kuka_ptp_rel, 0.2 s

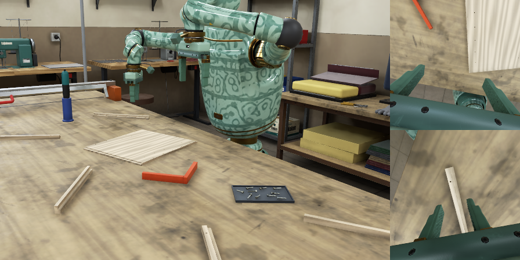R joints 116 64 -108 128 -120 97 -101, 426 -270 94, 0 0 -100, 72 70 0, 44. L joints 129 55 -96 104 -116 124 7, 501 279 252, 0 -1 -100, 0 -100 1, 110. Torso joints 206. Base. Camera 1259 1327 439, -57 -78 -26, -81 59 2

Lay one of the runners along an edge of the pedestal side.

R: PTP_REL {A1 -3.30, A2 -0.52, A3 -1.95, A4 -3.10, A5 -1.44, A6 -4.27, A7 -0.25}
R: GRIP(41.5)
L: PTP_REL {A1 -0.33, A2 -0.05, A3 -0.06, A4 -0.11, A5 -0.01, A6 -0.28, A7 0.07}
SET_torso({t1 1.5})
